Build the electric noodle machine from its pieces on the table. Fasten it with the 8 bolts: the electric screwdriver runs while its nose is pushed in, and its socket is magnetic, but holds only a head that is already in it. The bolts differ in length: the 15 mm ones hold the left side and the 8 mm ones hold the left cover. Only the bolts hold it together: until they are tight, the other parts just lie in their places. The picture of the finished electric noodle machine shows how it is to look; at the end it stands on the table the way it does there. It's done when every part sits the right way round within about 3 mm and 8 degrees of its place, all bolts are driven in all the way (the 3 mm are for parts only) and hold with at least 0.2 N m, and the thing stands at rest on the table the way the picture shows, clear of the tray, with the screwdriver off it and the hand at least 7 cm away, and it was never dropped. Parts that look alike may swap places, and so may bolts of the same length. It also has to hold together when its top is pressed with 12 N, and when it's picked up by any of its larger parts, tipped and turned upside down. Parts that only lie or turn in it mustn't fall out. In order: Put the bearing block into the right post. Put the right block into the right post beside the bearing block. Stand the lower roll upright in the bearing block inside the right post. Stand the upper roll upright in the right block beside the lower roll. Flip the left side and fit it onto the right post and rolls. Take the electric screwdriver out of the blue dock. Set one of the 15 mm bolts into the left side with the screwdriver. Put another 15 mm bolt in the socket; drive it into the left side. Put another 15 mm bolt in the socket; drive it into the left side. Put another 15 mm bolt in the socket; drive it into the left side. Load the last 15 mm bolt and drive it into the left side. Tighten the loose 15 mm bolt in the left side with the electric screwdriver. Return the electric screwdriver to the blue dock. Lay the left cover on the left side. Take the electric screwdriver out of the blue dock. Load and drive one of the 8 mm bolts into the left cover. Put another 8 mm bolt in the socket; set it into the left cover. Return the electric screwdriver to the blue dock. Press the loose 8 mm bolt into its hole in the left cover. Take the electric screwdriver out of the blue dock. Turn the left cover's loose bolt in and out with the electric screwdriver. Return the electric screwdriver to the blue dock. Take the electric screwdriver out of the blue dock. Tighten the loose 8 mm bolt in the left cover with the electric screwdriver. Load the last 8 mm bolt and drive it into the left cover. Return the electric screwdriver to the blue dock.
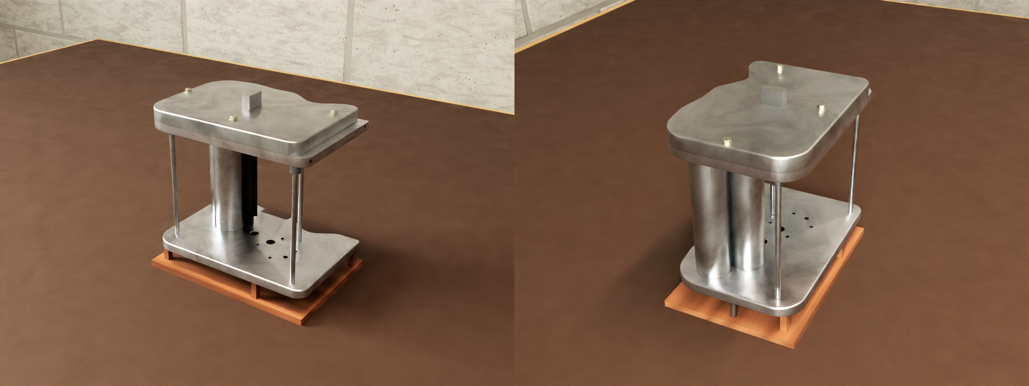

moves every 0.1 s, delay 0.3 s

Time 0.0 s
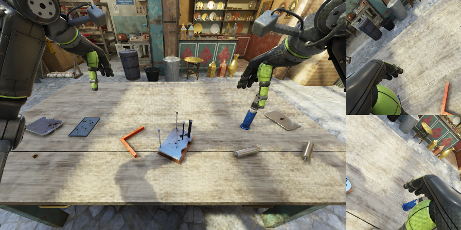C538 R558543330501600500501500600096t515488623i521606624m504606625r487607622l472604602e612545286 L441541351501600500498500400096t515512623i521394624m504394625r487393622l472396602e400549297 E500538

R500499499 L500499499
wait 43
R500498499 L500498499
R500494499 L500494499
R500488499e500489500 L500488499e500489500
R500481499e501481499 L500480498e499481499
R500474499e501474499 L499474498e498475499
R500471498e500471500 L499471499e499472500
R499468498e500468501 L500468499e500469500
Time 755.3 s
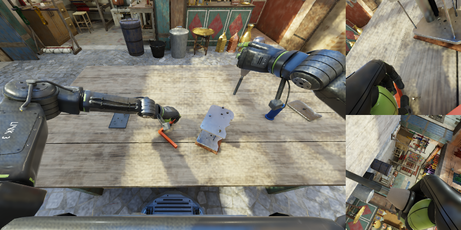C550 R572554362532531589406499534000t515541622i521547624m505548622r488547622l473588610e631562264 L503633345504600503419505441005t517468607i518439608m507457574r490460566l478461560e417553307 E500550

hold
hold
hold
hold
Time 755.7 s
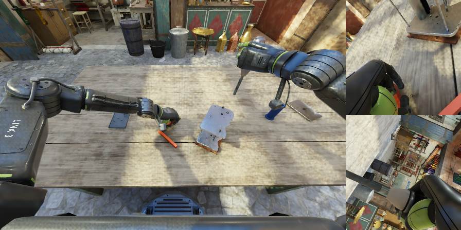C550 R572553362532531589406499534000t515541622i521547624m505548622r488547622l473588610e631562264 L503635345504600502415505447005t517468607i518439608m507457574r490460566l478461560e418551308 E500550

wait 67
Lt500497500i500502500
L500501498500502499500t500498499i500502499m500499499l501500499
L500504497500505499500t500498499i500503499m500500498r500500498l501500498
L499507497500507500500t500499499m500500497r500500497l501500497
L500508497501508500500m500500497r500500497e507499503
L501508496501508499500t500499500i500501500m500500497r500500497l500500498e505504502
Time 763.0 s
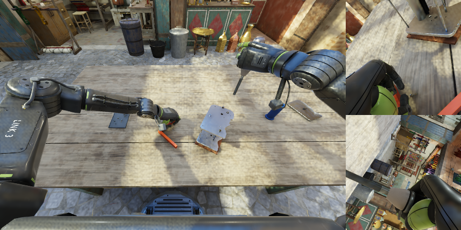C550 R572553362532531589406499534000t515541622i521547624m505548622r488547622l473588610e631562264 L503636345505600502414505449002t517466606i518440608m507457573r490460566l479461559e418551308 E500550

L500507497500507499500r500499498l500499498e503506501
Re500501500 L499506498500505500500t500500501i500499501m499500504r500500504l500500503
L499506498500502500500r500501503e499510499
L499506498r500501503
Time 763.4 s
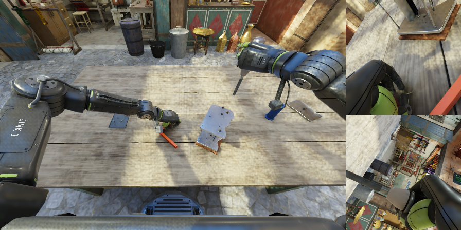C550 R572553362532531589406499534000t515541622i521547624m505548622r488547622l473588610e631562264 L503640344506600502409506459000t517465606i518442607m507457570r490460562l479461556e420551309 E500550

L499502501r500500501e497510498
L499503500
L499502499
L499501498
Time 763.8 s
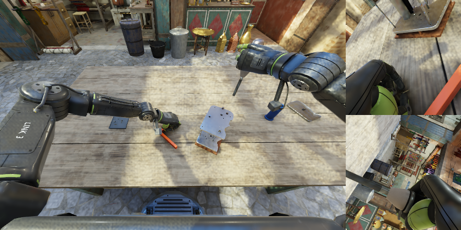C550 R568559362532531589406499534000t515541622i521547624m505548622r488547622l473588610e628567265 L500648345506600502408506462001t517465607i518441608m506457574r490460565l479461559e417560309 E500550

L499502499
hold
R499498499 L499502498
hold
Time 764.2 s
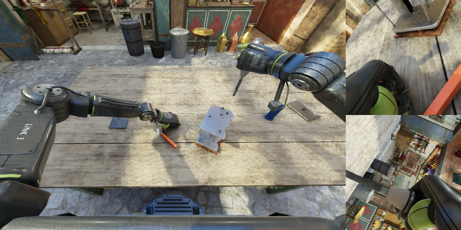C550 R569559363532531589406499534000t515541622i521547624m505548622r488547622l473588610e628567265 L500648345506600502408506462001t518464606i518441608m506457574r490460566l479461559e416562309 E500550

hold
hold
Lt500501501
hold
hold
Li499501500
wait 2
Lt500496501i501505500
hold
Lt500496500i501505500
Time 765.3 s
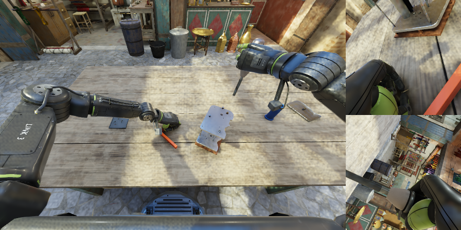C550 R569559363532531589406499534000t515541622i521547624m505548622r488547622l473588610e628567265 L500648345506600502408506462001t518465606i518441608m506457574r490460566l479461559e416562309 E500550

Li500505500
hold
Lt500502500i500501500
Lt500500499i500501499m500500499r500500499l500500499
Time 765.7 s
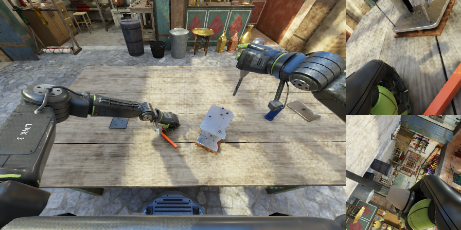C550 R569559363532531589406499534000t515541622i521547624m505548622r488547622l473588610e628567265 L500648345506600502408506462000t518462606i519446608m506457574r490460566l479461559e416562309 E500550

Lt500499499m500500497r500500497l500500498
L498502498t500498499i500502499l500500497
Lt500498500i500502500m500500497r500500497
Lm500500497r500499498l500499498
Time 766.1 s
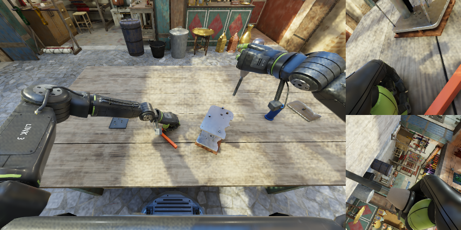C550 R569559363532531589406499534000t515541622i521547624m505548622r488547622l473588610e628567265 L500649345506600502408506462000t518462605i519447607m506457573r490460564l479461559e416562309 E500550

hold
Lr500499499l500499499
hold
hold
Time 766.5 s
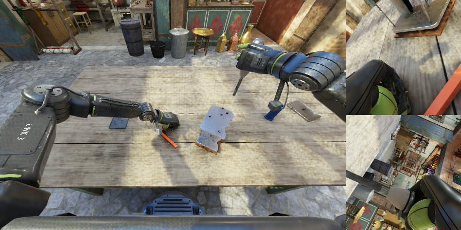C550 R569559363532531589406499534000t515541622i521547624m505548622r488547622l473588610e628567265 L500649345506600502408506462000t517461606i519448607m506457569r490459562l479460556e416562309 E500550

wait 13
Lt500498499i500502499
Lt501497499i501503499m500499498r500499498l500500499
Ll500500498
hold
Lm500500499r500500499
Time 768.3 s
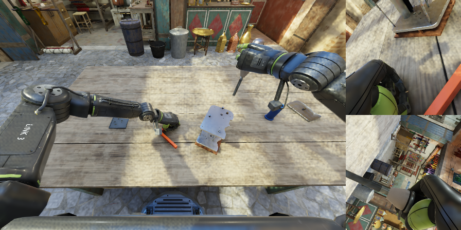C550 R569559363532531589406499534000t515541622i521547624m505548622r488547622l473588610e628567265 L500649345506600502408506462000t517461605i519448607m506457568r490459561l478460555e416562309 E500550

L499501498t500497499
L499500498
L499498498
L499497498
L499496498t501496498i500503498
L500493498i500504498m500500499r500500499
L500489498l500499499
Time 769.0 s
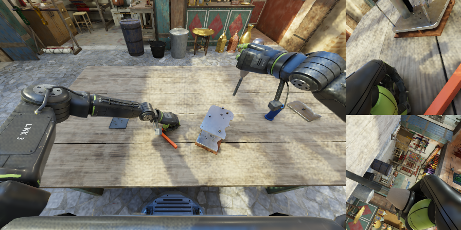C550 R569559363532531589406499534000t515541622i521547624m505548622r488547622l473588610e628567265 L500648345506600502408506462000t518461606i520448607m506456566r490458559l478460553e416562309 E500550

L499487498501501500500m500499498r500499498l500499498
L497486497502502501500
L496485497503503501500m500499498
L495488496504505502500
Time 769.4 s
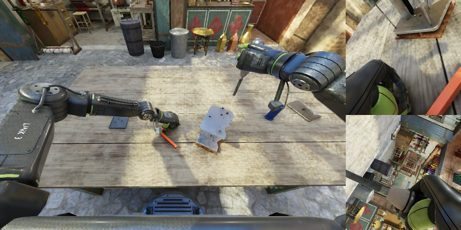C550 R569559362532531589406499534000t515541622i521547624m505548622r488547622l473588610e628567265 L500646345506600502408506462000t518461606i519448608m506456565r490458558l478459553e416560309 E500550

L494491495505506502500r499499499
L494494494506507502500
L494495494506507502500
L494496494506508503500i501504497
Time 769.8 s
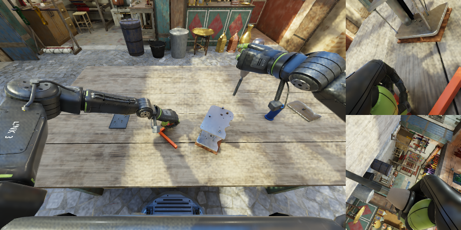C550 R569559362532531589406499534000t515541622i521547624m505548622r488547622l473588610e628567265 L498640344503600507406505468000t518461606i519448608m506455563r490457557l478459551e413556308 E500550

L493497494506508503500
L493497493506507503500
L493496492506507502500e495494497
Re500500500 L493496492507508502500
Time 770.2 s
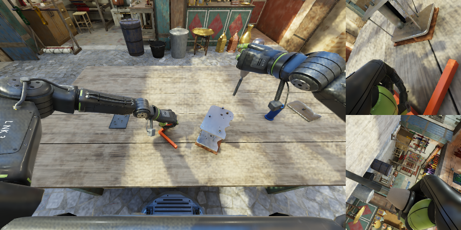C550 R569559363532531589406499534000t515541622i521547624m505548622r488547622l473588610e628567265 L496639343501599514403505477000t518461606i519448608m506455563r489457556l478459551e411554307 E500550

L493497493507508503500
L494496494506507503500
L493499492505507503500
L493495493506507502500
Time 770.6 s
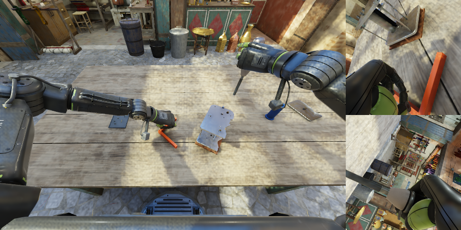C550 R572553362532531589406499534000t515541622i521547624m505548622r488547622l473588610e631561264 L497632339500597525401502490000t518461606i519448608m506455563r489457556l478459551e411546304 E500550

L493495493507508502500
L493496493507507503500
L493497493506507503500
L493497493506508503500
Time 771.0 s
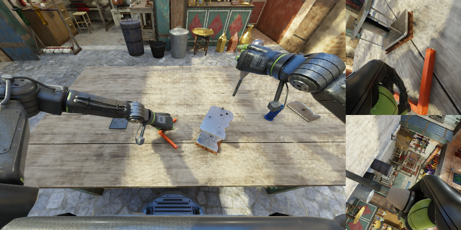C550 R569560363532531589406499534000t515541622i521547624m505548622r488547622l473588610e628568265 L491637338499595532400499500000t518461606i519448608m506455563r489457556l478459551e406551304 E500550

L492496494506508502500
L492496494506507502500
L493496494506507503500
L493496493506507503500
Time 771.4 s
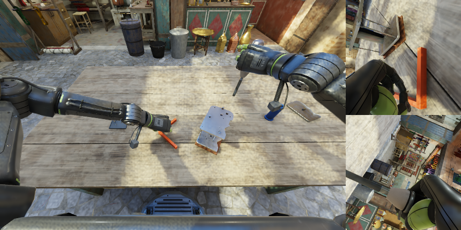C550 R569559363532531589406499534000t515541622i521547624m505548622r488547622l473588610e628568265 L488636336499591541401494511000t518461606i519448608m506455563r489457556l478459551e403550302 E500550

L493496494506507503500
L493496494506508503500
L494496495507508502500
L493497494507507502500
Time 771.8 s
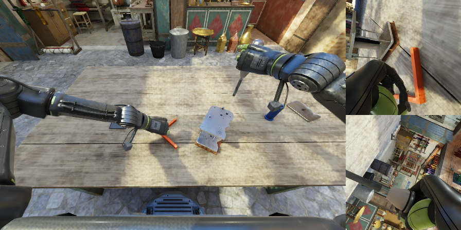C550 R569559363532531589406499534000t515541622i521547624m505548622r488547622l473588610e628568265 L485634334501587550403489520000t518461606i519448608m506455563r489457556l478459551e400548300 E500550

L493497493506507503500
L493497493506507503500t500496499
L493497495506507503500
L492497494506508502500
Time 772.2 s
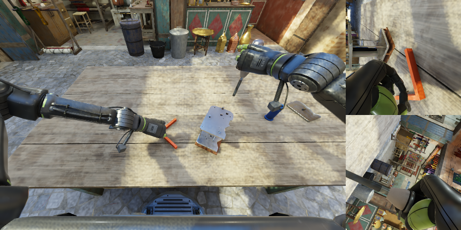C550 R569559363532531589406499534000t515541622i521547624m505548622r488547622l473588610e628568265 L483632333503582558406483530000t518461606i519448608m506455563r489457556l478459551e397548298 E500550

L492497494506508502500i501505497
L492497494506507503500
L493497494507507503500
L493497494507507503500
